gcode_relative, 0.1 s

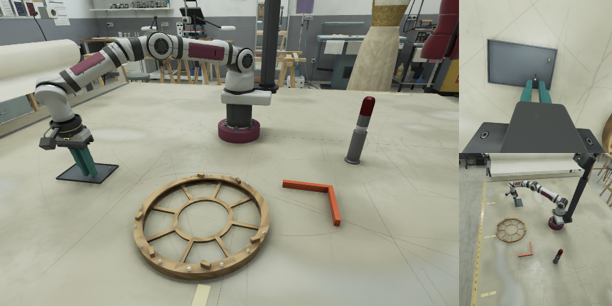R 391 -381 30, -10 -1 -99, -7 100 0, 13. Camera 882 136 418, -85 -17 -49, -19 98 -1

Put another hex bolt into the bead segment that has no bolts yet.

G91 G1 X-0.9 Y-0.3 Z-3.4
